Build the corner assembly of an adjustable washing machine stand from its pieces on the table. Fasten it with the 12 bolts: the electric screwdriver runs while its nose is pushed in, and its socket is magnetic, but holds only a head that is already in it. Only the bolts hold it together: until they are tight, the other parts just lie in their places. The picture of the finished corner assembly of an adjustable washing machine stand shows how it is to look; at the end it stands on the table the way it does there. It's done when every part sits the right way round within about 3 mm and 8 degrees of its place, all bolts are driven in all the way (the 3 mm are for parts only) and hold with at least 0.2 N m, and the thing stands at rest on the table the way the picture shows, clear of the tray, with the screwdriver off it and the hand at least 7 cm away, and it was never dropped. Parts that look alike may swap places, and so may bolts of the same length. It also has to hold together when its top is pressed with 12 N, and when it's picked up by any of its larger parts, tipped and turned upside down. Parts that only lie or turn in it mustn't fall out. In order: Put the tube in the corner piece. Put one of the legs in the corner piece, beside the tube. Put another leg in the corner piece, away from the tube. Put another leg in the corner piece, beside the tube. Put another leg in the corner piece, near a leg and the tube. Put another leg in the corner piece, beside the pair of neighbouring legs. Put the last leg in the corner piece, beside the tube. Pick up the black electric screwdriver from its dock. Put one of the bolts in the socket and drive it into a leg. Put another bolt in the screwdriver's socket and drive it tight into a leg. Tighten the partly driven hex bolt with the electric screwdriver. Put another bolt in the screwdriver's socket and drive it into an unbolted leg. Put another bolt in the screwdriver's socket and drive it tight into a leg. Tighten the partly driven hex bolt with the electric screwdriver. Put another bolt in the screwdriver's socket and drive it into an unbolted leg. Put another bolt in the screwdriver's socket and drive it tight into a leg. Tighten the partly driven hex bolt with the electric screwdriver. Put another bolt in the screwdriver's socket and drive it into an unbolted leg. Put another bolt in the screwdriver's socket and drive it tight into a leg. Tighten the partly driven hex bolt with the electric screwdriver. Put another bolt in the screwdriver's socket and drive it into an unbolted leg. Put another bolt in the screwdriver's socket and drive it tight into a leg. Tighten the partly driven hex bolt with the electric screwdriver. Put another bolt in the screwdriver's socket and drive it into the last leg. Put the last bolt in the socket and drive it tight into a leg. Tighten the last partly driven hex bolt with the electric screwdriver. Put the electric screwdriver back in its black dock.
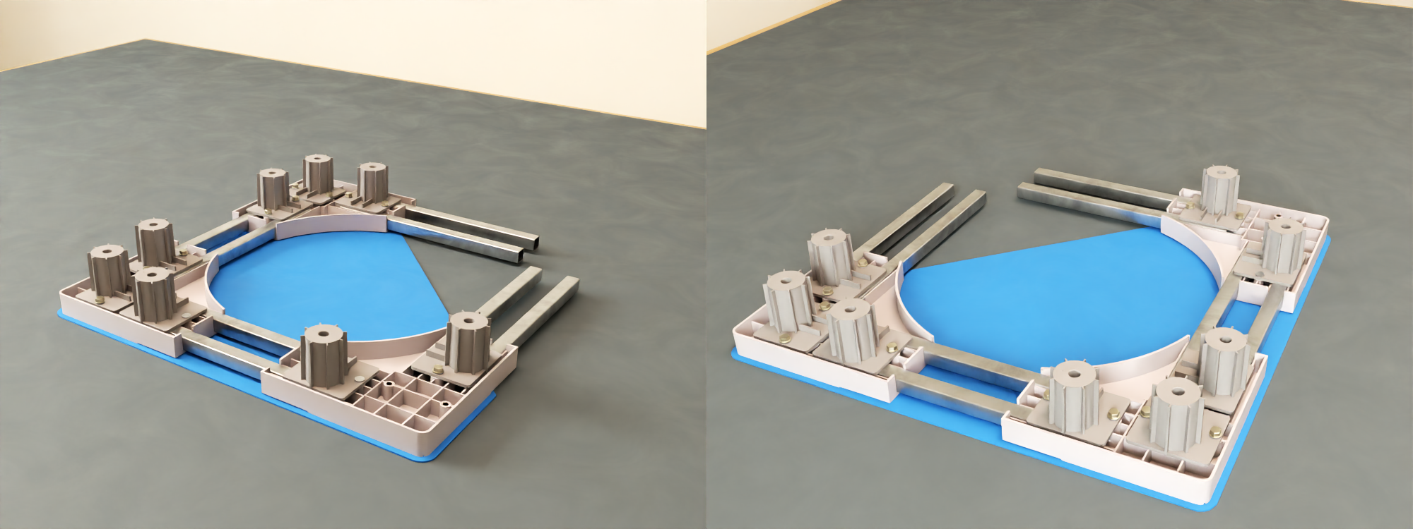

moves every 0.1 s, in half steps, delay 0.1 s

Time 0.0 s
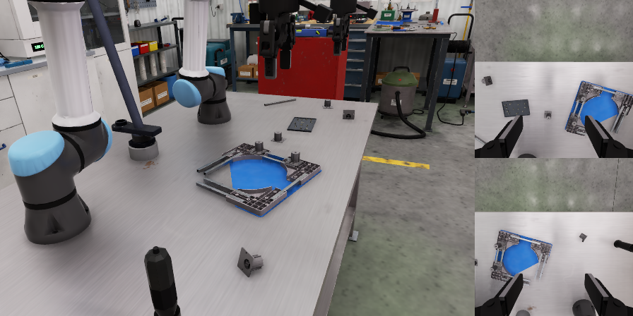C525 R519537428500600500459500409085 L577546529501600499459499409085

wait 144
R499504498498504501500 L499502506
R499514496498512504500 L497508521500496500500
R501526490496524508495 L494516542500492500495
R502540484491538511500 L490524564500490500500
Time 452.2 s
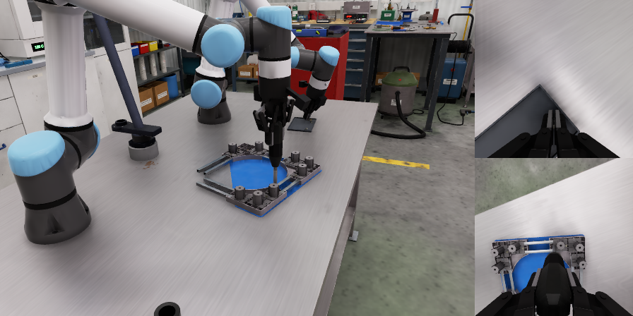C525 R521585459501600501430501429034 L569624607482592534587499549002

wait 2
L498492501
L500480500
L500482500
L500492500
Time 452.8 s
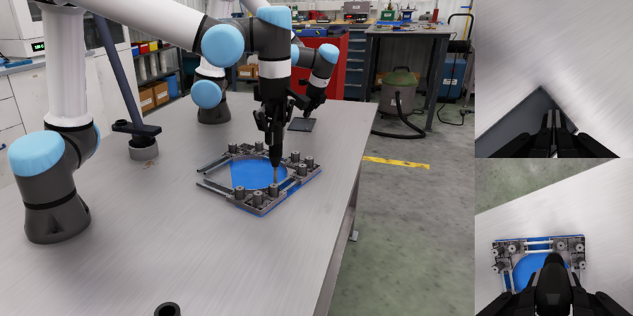C525 R521585459501600501430501429034 L569621607482592534587499549002

hold
hold
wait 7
R499492498 L500492500
R499472498 L499476498
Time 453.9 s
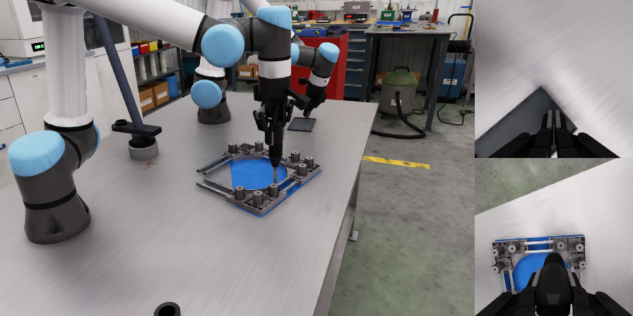C525 R521585459501600501430501429034 L569621607482592534587499549002

R502448506498502501500 L499464491496506505500
R506434520500504500500 L498464475490514514500
R512440543500508500500 L497474459483524521500
R518458567500514500500 L493488447477532527500
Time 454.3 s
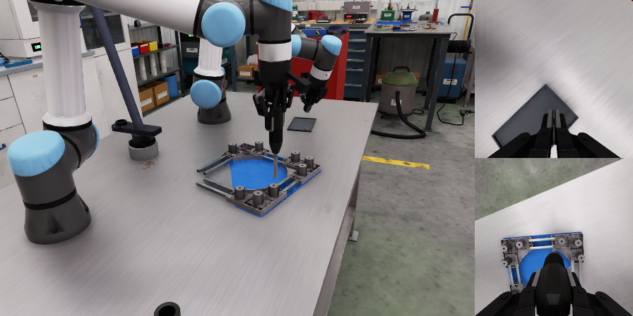C525 R521575462501600501428501430034 L568614603479593530591507542002

R523474588500516500500 L489496440473538532500
R526482600500518500500 L487498437469540533500
R528488599500520500500 L488498438467538529500
R528490597502520499500 L488498438464538529500
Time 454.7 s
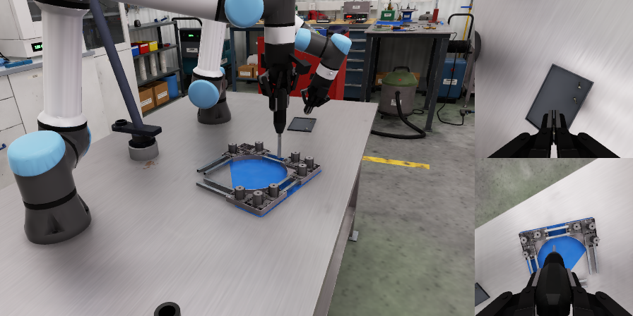C525 R527569485500600500418500442034 L566612588464591518593536506002

R528490597502520499500 L489498437464538529500
R528490599502520499500 L491496436463538527500
R528490599502520499500 L491496436459536525500
R530488603502520499500 L489498437458534523500
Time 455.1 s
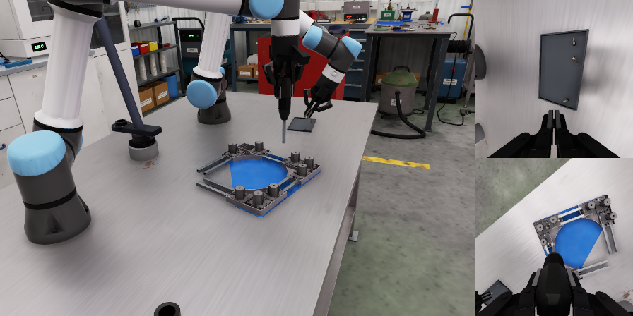C525 R533568506501600500410501455034 L564611575450586506581549468002

R532488602502520499500 L489500437457534522500
R531488604502520499500 L488498436454534521500
R529490594502518499500 L489498437454534521500
R528494570500514500500 L491498439455532518500
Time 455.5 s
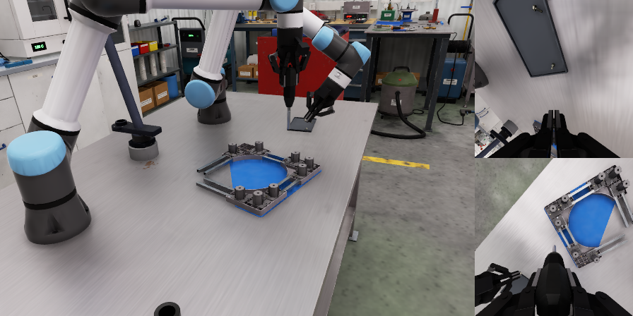C525 R539566526501600500405501468034 L562611563439579495564545437002

R530500549502508499500 L489498437452530518500
R532504527502504499500 L492498438451528516500
R525504512 L493498440450528514500
R514502503 L492496441450526512500
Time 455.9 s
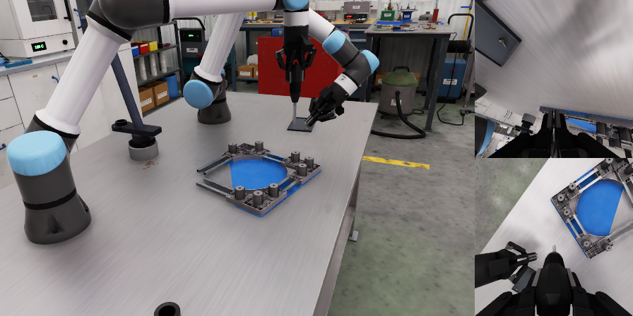C525 R545566536501600500404501473034 L560610549429568485541524412002

L486498447456520510500
L478500459469512508500
L472500473484506506500
L472500483492502503500
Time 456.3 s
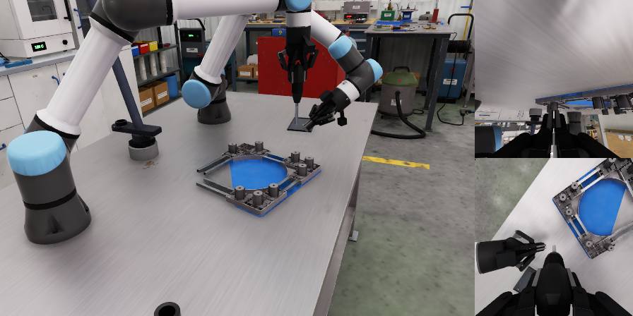C525 R546566536501600500404501473034 L556610539422559478528501404002

L479500490
hold
L497500499
hold
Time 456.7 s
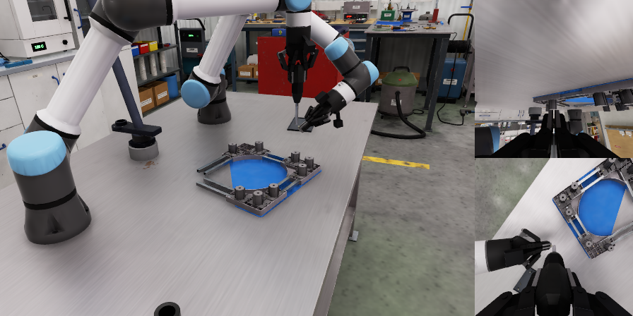C525 R546566536501600500404501473034 L552610537422558477527499404002

hold
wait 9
R507502503
R515506504
R512508504
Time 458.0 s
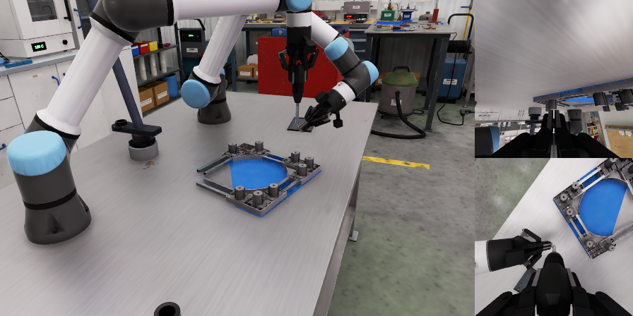C525 R547567536501600500404501473034 L552610537422558477527499404002

R507506503500498500500
R501502502502476499500
R498502501500448500500
R499498498500432500500
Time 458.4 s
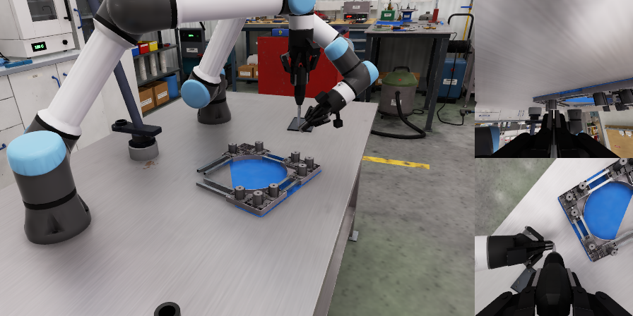C525 R548568537501600501411501455034 L552610537422558477527499404002

R501498497500430500500
R502498499500430500500
R498498504500428500500
R497498502500426500500
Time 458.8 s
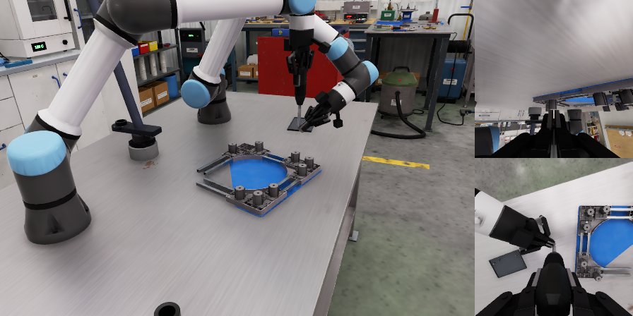C525 R548569536500600501441501419034 L552610537422558477527499404002

R496498501500428500500
R499498496500430500500
R504498495500432500500
R503498501500446500500
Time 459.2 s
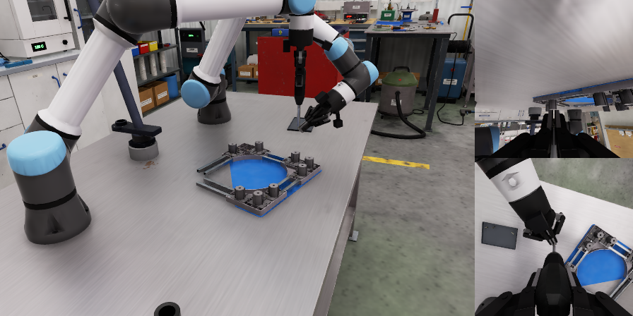C525 R548568536500600501492501400034 L552610537422558477527499404002

R498498508500466500500
R496500505500508500500
R497500495500554500500
R499500496500578500500 L500500500
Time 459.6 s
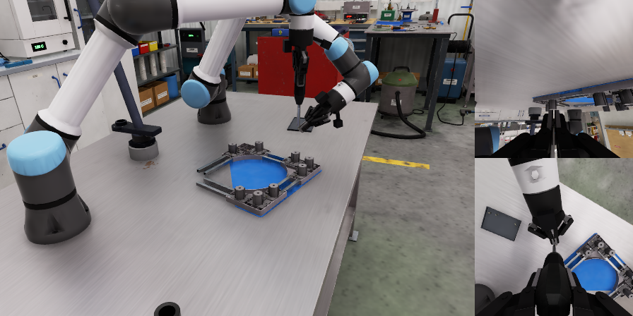C525 R548569537500600501501501400034 L552610537422558477527499404002

R506500498500582500500
R504500502500582500500 L500498500
R499500503500578500500
R496498505500578500500
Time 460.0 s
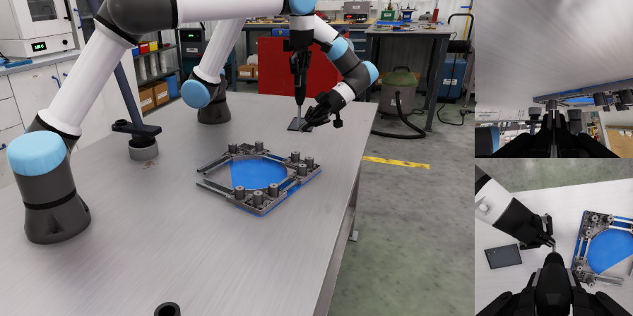C525 R548569536500600501443501418034 L552610537422558477527499404002

R498498501503576501500
R497496499503576501500
R499498498501572502500
R498498501501548502500
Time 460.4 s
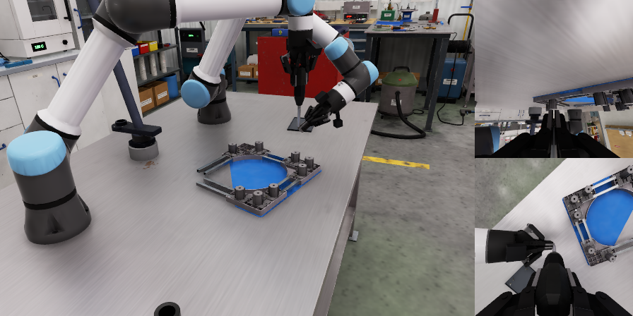C525 R548569537502600500407502463034 L552609537422558477527499404002

R500498500501518502500
hold
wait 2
R498498501
R498500501
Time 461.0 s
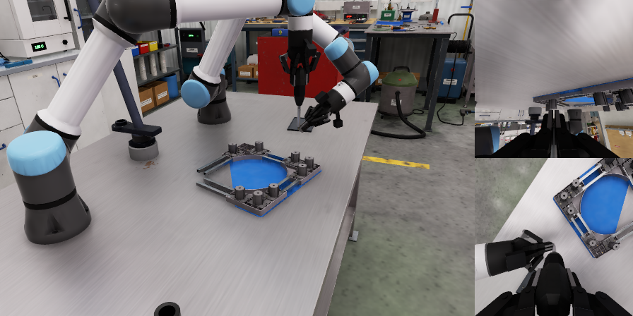C525 R548569537502600500403502477034 L552610537422558477527499404002

R498502501
hold
R500500500
L502498499500500500509
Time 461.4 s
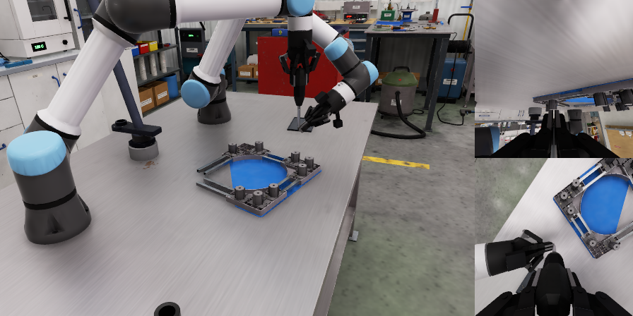C525 R548569537502600500403502477034 L552610537422558477527499404002

L502500499
R502496499
hold
hold
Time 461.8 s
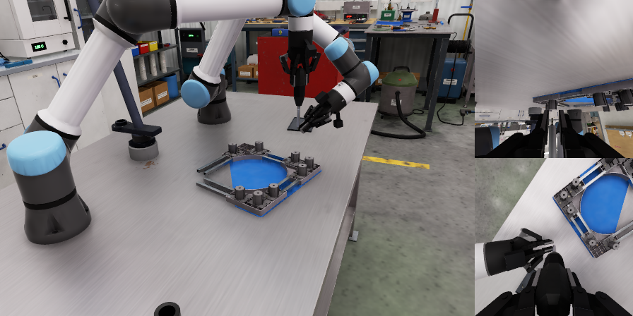C525 R548569537501600501403501477034 L552610537422558477527499404015

hold
R500496500
hold
hold
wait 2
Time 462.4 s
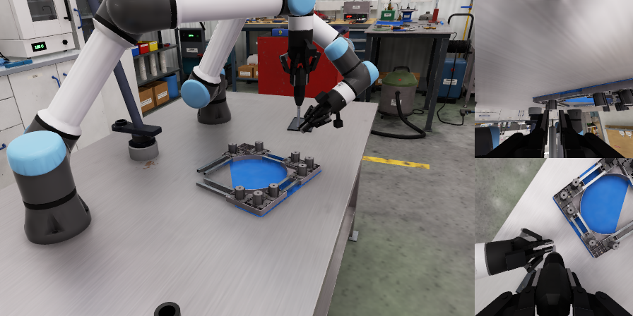C525 R548569537501600500403501477034 L552610537422558477527499404015

hold
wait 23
R497490499 L505496504
R493476497 L517488508
R476468492500504500500 L527482516505498497500
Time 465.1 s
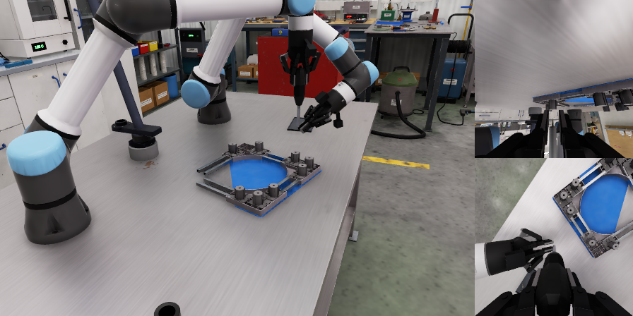C525 R548568537501600500403501477034 L553609537422558477527499404015

R446474483500512500500 L533480528514496493500
R418480478500516500500 L534486544524492486503
R404482475500518500500 L525500560536486481503
R400484473500520500500 L519510572544480476494
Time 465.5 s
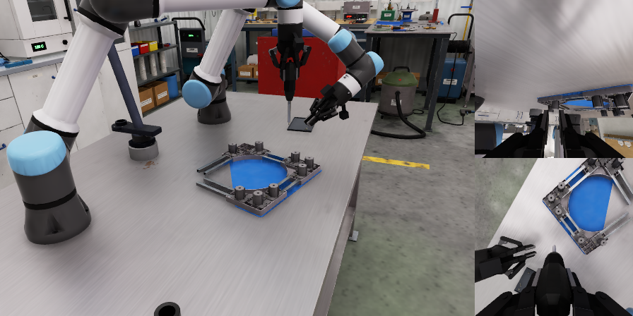C525 R534563533501600501401502486034 L560606545427566482532510406018

R402484472498520501500 L516512578546478472500
R408486470498520501500 L513512578542478470500
R410488466498520501500 L514512579541476468500
R415492463499520503500 L516512578543474467500
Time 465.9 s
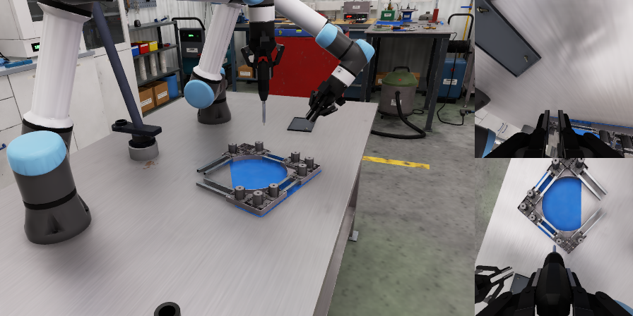C525 R516561527502600500400502499034 L563608560442581493549528418013

R425494456499520503500 L517512575540474466500
R437494448498520501500 L517512575538474463497
R448496441500520500500 L517512575537472461500
R459502431500520500500 L516510578536470460500
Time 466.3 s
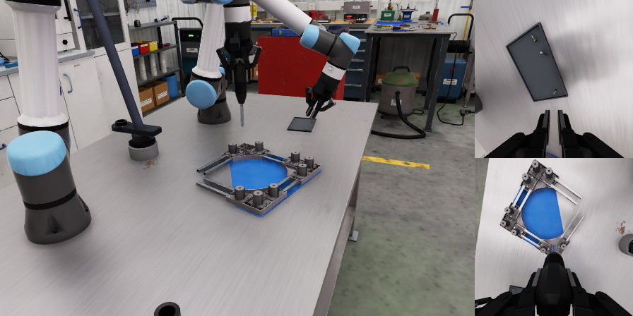C525 R499560517502600500401502515034 L567611577463592508572534440009

R468508423498520501500 L517510580533470459500
R479512418498518501500 L516510578530472458500
R493514413498518501500 L515510577527472458500
R500518406498520501500 L514514572524474457503
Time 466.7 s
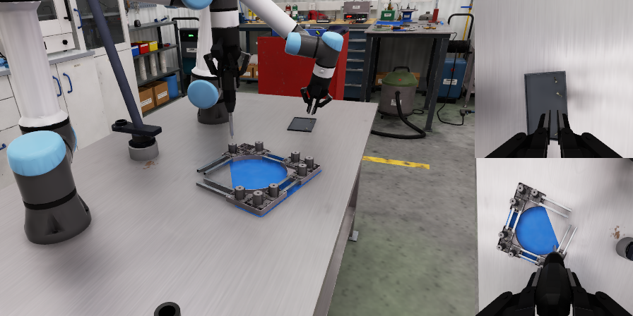C525 R491562498502600501405501531034 L571613596489596527593519469010

R503522404498520501500 L512520557519478463503
R509522402497520499500 L507524539514484474496
R513524400497520499500 L502528521
R511524404498520501500 L500524507504498495500
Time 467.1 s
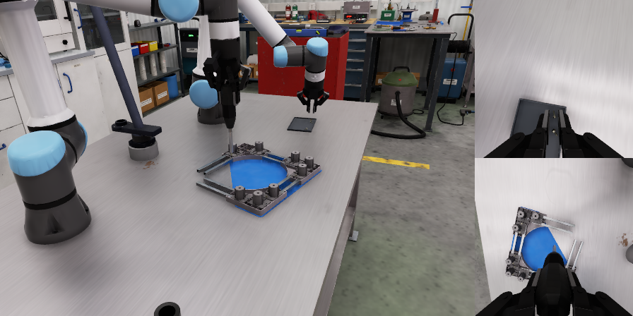C525 R493568477501600500411501545034 L573618607505593537599500485007

R509526410498518501500
R508528430497514499500
R506532458497508499500 L500500500
R503536479
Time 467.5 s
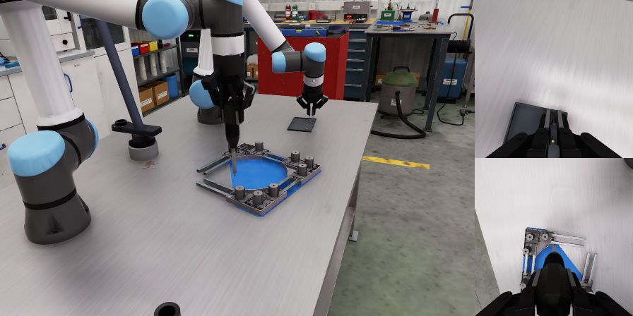C525 R494574460501600500417501556034 L573620608507592538599499485007

R502536492
R501530497500502500500
R500514500
hold
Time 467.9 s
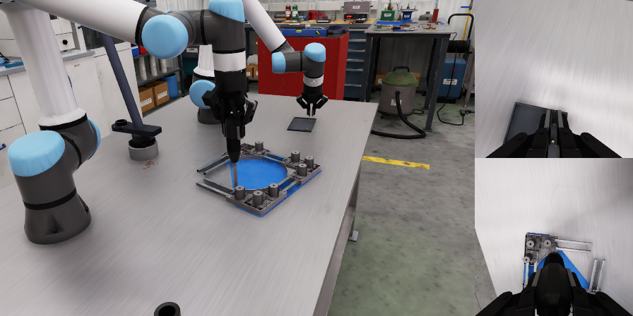C525 R495581458501600499418501557034 L573620608507592538599499485007

hold
hold
hold
hold
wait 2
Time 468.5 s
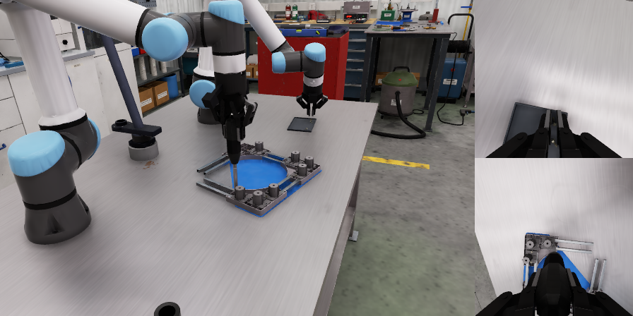C525 R495582458501600499418501557034 L573620608507592538599499485007

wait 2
R502500499
R502502496
R502502496
R501502497
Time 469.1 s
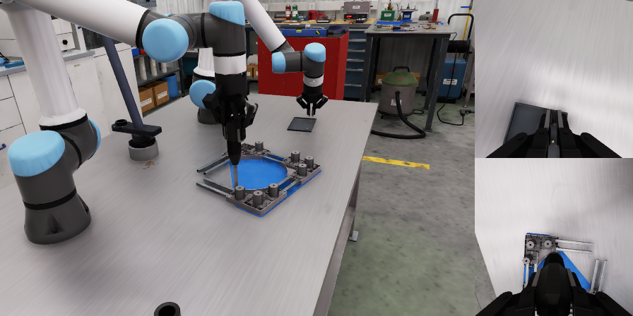C525 R495582458501600499418501557034 L573620608507592538599499485007

R500504500
hold
R500500500
R500500500
